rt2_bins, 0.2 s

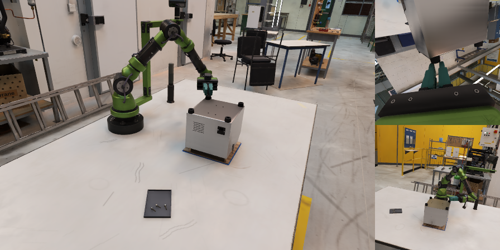R 356 144 210, 46 -88 -6, 89 46 2, 12. Camera 752 -830 563, -40 80 -45, 88 47 5

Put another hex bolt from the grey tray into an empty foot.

0 127 129 132 128 128 128 223
